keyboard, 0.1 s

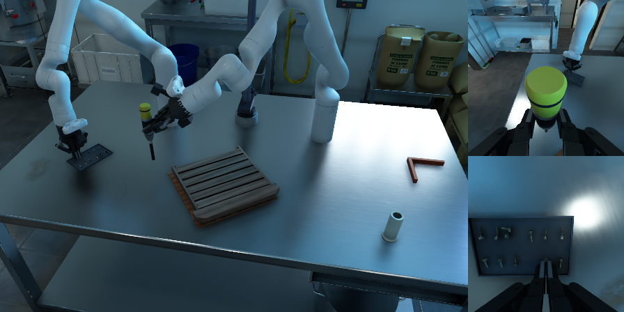R -613 884 1163, 0 100 0, -63 0 -78, 2. L -251 626 960, -81 59 8, 11 1 99, 31. Camera 914, 0 61 79, 100 0 0

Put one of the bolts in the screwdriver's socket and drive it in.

R> r4 x2 L> x31
